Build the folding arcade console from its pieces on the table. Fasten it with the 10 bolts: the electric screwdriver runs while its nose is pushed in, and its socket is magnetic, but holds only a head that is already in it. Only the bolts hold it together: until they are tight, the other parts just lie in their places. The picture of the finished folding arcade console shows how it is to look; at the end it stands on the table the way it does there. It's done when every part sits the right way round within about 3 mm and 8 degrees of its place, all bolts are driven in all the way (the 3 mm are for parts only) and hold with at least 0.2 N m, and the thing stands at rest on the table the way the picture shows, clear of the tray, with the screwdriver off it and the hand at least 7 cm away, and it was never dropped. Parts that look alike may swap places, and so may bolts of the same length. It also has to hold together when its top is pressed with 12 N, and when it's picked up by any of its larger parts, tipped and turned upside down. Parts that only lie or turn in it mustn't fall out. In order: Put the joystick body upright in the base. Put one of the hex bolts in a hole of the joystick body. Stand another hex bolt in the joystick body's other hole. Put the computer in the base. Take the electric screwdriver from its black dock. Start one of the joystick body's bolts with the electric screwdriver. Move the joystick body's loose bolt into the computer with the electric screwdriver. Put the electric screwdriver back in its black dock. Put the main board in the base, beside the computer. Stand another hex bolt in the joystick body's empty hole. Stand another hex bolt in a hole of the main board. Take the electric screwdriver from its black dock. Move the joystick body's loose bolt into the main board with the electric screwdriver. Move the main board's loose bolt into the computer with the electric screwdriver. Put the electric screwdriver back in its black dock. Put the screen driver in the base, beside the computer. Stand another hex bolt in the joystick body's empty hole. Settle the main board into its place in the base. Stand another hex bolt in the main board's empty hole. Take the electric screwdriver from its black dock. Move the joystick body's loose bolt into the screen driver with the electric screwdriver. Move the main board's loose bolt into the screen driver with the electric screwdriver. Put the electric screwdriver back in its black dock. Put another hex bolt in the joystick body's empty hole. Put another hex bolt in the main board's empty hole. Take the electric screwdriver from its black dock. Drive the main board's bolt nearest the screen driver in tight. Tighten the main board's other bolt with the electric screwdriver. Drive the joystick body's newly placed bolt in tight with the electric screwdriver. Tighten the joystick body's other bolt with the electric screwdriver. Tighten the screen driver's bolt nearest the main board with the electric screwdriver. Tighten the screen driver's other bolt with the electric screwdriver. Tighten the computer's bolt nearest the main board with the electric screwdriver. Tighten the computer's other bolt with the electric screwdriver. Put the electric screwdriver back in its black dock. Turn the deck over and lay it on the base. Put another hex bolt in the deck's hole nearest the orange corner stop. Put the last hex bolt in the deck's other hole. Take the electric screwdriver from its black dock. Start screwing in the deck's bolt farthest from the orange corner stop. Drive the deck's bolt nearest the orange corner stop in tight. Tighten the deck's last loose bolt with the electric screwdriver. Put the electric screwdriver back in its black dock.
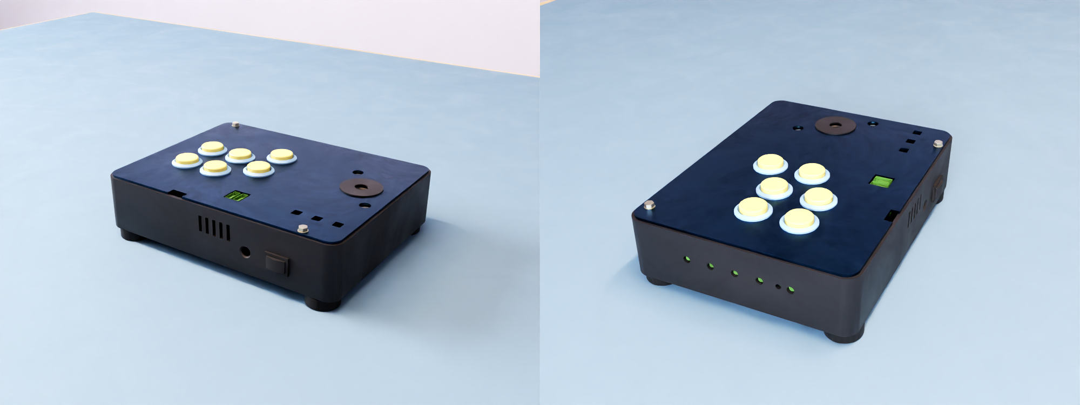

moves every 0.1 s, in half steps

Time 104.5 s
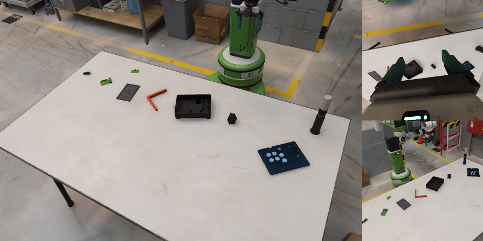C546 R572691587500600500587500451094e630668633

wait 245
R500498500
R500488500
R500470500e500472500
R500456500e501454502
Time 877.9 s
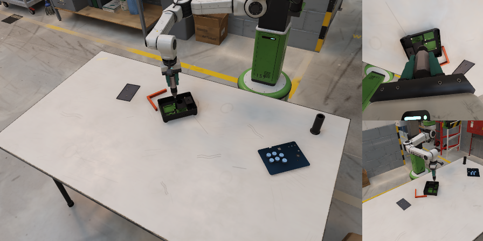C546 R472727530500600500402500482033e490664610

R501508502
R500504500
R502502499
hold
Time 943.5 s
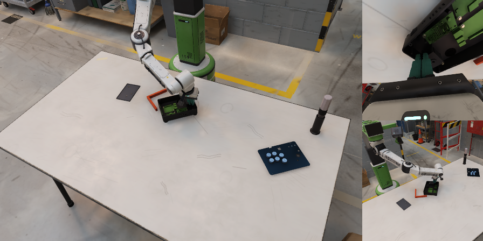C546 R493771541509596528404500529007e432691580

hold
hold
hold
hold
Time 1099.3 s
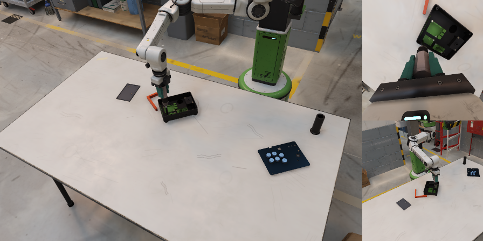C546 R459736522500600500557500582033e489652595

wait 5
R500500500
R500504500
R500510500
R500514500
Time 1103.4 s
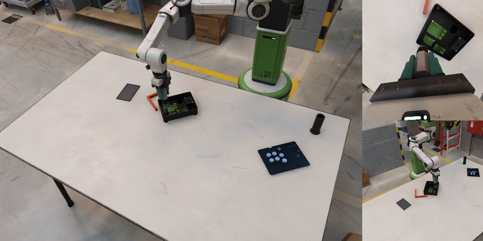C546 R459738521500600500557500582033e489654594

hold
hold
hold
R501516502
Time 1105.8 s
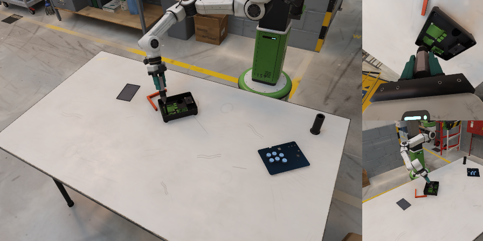C546 R454739539511591459558527577033e498671627

R496474511
R497464515500500500500
R497450517504500500500
R510444511515500503500
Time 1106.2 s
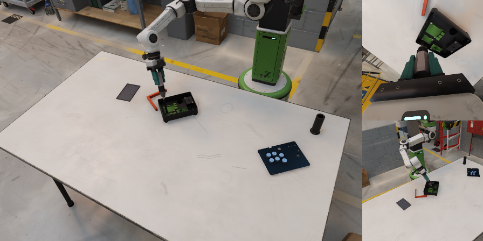C546 R454732542512591461558526577033e498666629

R529444496527500509500
R544452485535500511500
R545464479539500510500
R540476477533500508500
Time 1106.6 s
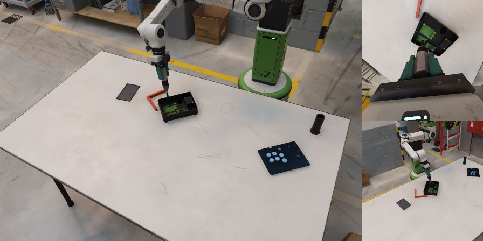C546 R461722540505599483557511581033e496647622

R531486482526500507500
R523496488518500504500
R513504491513500503500
R508506494
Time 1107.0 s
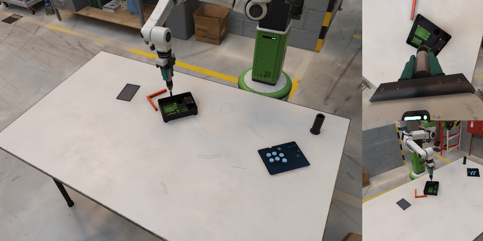C546 R466722537501600499557501582033e494640612

hold
hold
hold
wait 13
R500500500
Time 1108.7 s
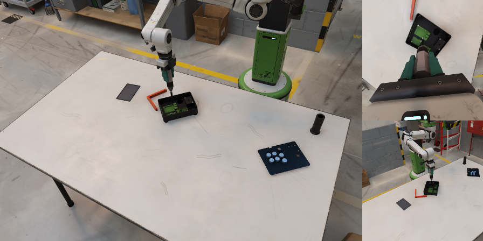C546 R467722536501600499557500582033e494640612

R500508500e496512500
R500520500
R500534500
R503544501
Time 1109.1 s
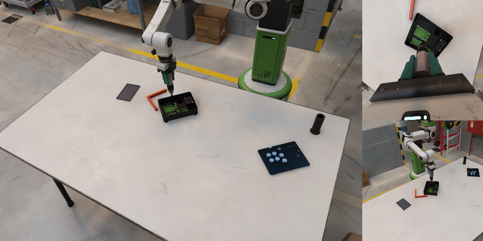C546 R467729536501600499557500582033e493644611

R502536499
R500526500
R498518501
R500512500
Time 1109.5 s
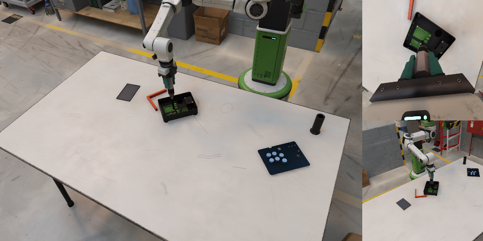C546 R467735536501600499557500582033e492648611

R502506499
hold
R501498502
hold
R501498502
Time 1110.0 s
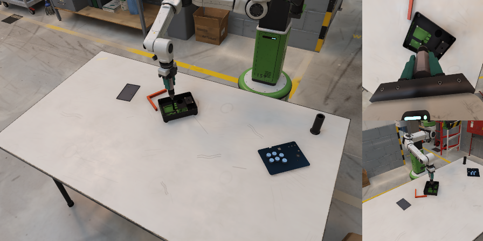C546 R467735537501600499557500582033e492649611

R500500500
hold
R500500500
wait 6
R500502500
R500506500
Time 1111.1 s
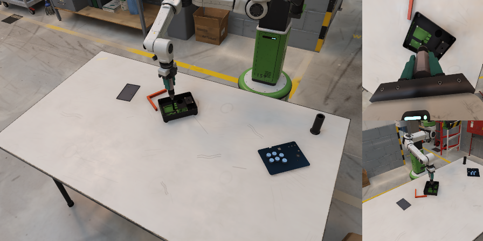C546 R467736536501600499557500582033e492649611

R500512500
R500514500
R501516502
R501518502
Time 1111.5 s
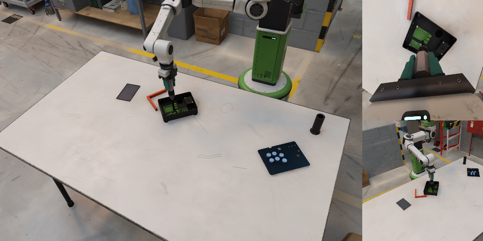C546 R467737536501600499557500582033e491650610

R501522502
R501524502
hold
R501524502
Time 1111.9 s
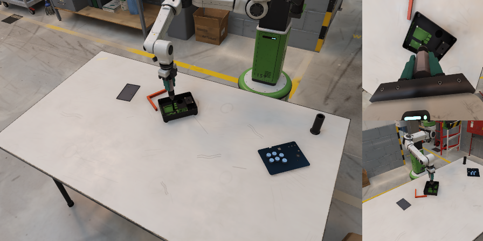C546 R467737536501600499557500582033e491650610

hold
hold
hold
R501524502
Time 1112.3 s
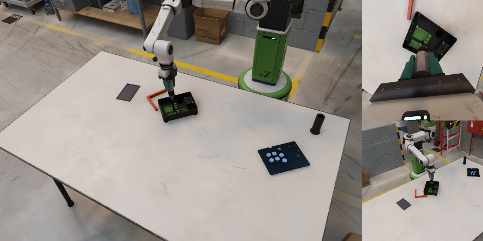C546 R467737536501600499557500582033e491650610

hold
hold
hold
hold
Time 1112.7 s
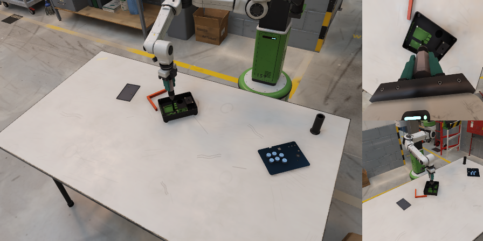C546 R467738536501600499557500582033e491650610

hold
hold
hold
hold
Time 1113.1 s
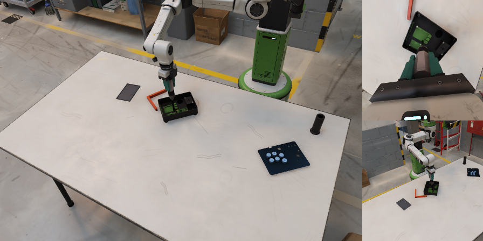C546 R467738536501600499557500582033e491650610

hold
hold
hold
hold
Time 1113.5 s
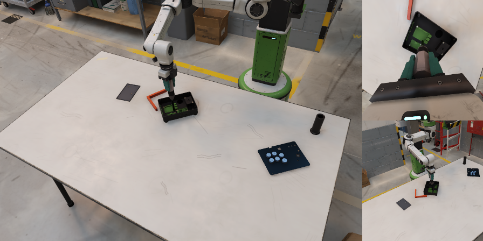C546 R467738536501600499557500582033e491650610

hold
hold
hold
hold
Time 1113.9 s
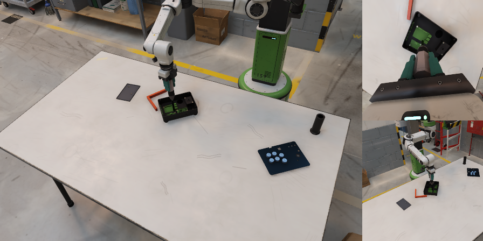C546 R467738536501600500556500583033e491650610

R501520502500500500500
hold
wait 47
R501516502
R502508504
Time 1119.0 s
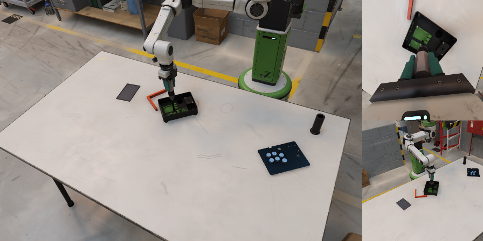C546 R467738536501600500556500583033e491650609

R502502504
R501498502
R496498502499500498500
R491500505497500495500
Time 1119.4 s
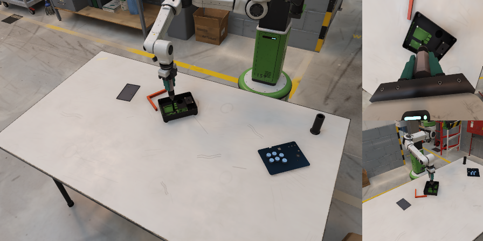C546 R466737536501600499556500583033e491650610

R481502507495502487500
R471506508495502480500
R462508510494500476500
R458510510494500471500
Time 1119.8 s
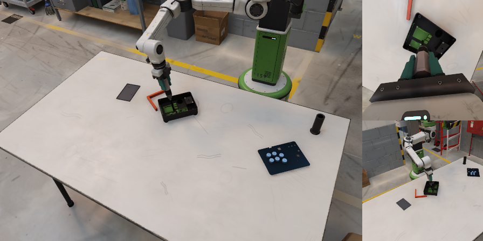C546 R461738538515599495556495582033e491656610

R454512512494500470500
R456514511493500472500
R464514509493500477500
R472514507495500482500
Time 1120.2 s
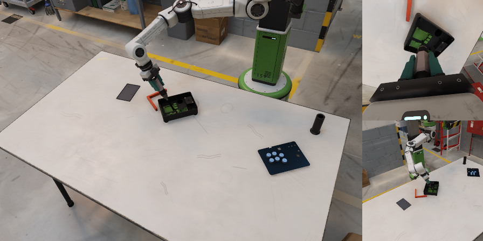C546 R452740540537592490555487583033e490667601

R484510504496500488500
hold
R498500501
R498494501
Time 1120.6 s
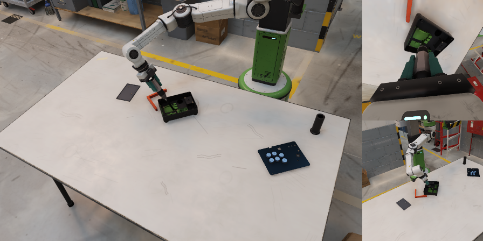C546 R449741541542590488554486583033e489670597

R496490502
R495484503
R490478503
R487472502
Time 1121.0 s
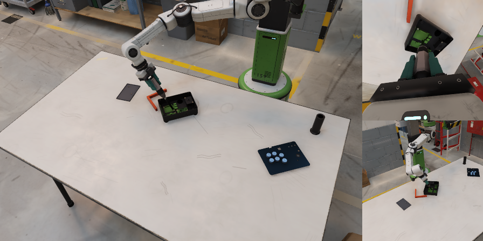C546 R448738541541590489554486583033e489669597

R486462503500500500500
R484452504501500502500
R489444505503500514500
R504442504508500529500
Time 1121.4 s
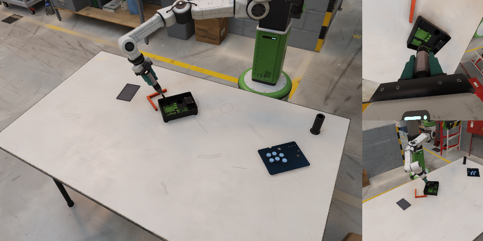C546 R445729542537592490554487583033e489663598

R519450506510500538500
R524468503510500538500
R523480502507500532500
R519486502506500524500
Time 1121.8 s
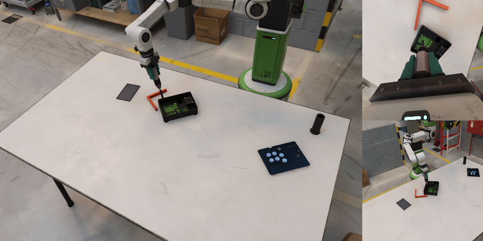C546 R449722543510599497557497582033e492648610

R513494503505500518500
R510502502504500512500
R507504501
hold
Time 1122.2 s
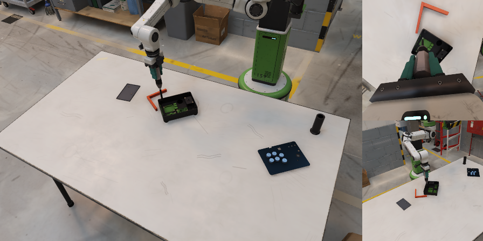C546 R452722543501600499557500582033e493644612

hold
hold
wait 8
R500498500501500502500
hold
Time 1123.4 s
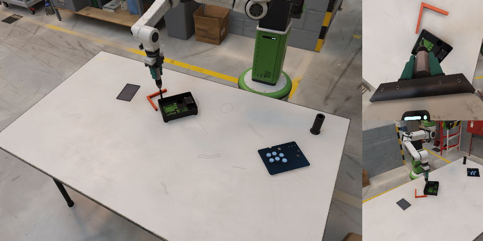C546 R452723543500600500557500582033e493644612

hold
R500496500
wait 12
R500500500
R500512500
R501528502
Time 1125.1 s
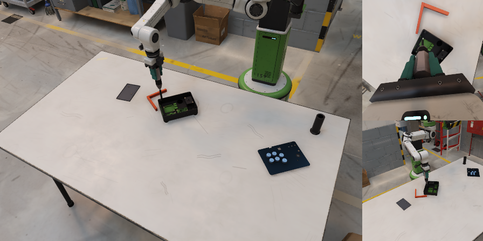C546 R451724543500600500557500582033e493644612

R503542501
R503548501
R503538501
R503522501
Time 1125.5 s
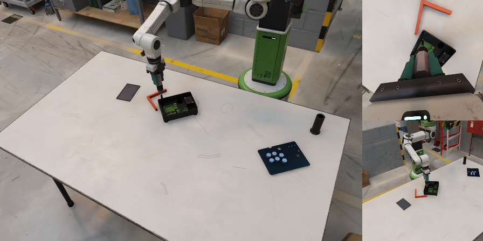C546 R452733543500600500557500582033e492650611

R502510499
hold
R502498499
R501498502
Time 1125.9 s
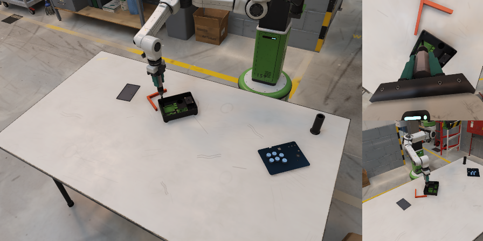C546 R452735543500600500557500582033e492650611

R501500502
hold
R500500500
hold
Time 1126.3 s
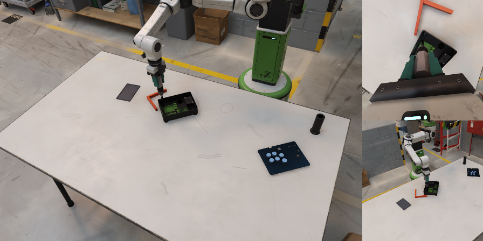C546 R452736543500600500557500582033e492651611

R500500500
hold
R500500500
hold
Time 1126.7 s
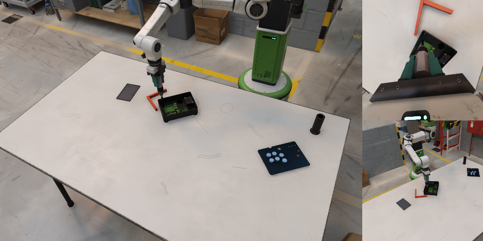C546 R452736543501600500557500582033e492651611

hold
hold
hold
hold
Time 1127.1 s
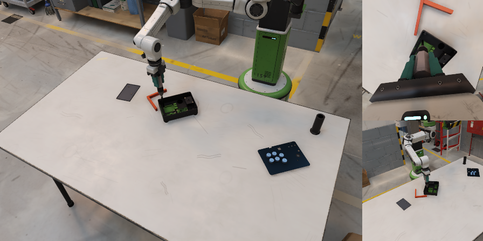C546 R452736543500600500557500582033e492651611

hold
R500506500
R500512500
R500514500
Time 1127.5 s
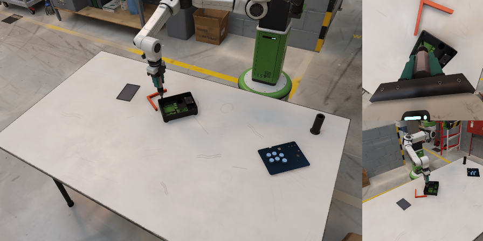C546 R452737543501600500557500582032e491651611

R502516499
R502518499
R501522502
R501524502
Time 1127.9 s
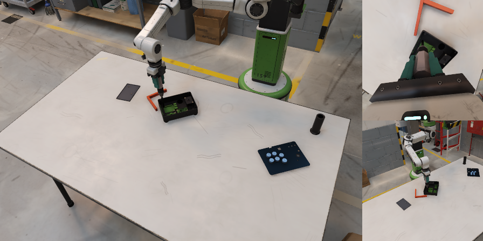C546 R452737543500600500557500582033e491652610

hold
hold
hold
hold
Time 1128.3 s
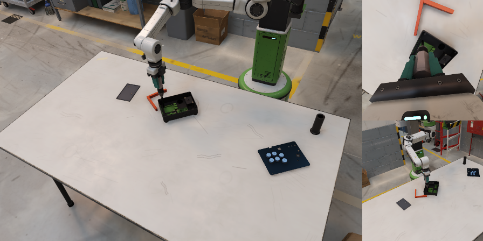C546 R452738543500600500557500582033e491652610

hold
hold
hold
hold
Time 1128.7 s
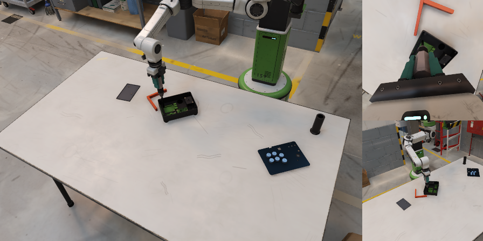C546 R452738543500600500557500582033e491652610

hold
hold
hold
hold
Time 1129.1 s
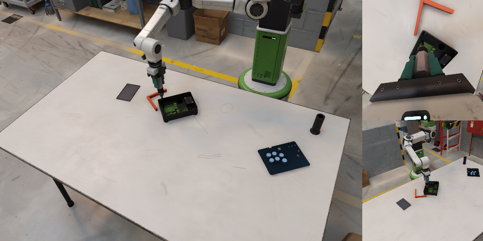C546 R452738543500600500557500582033e491652610

hold
hold
hold
hold
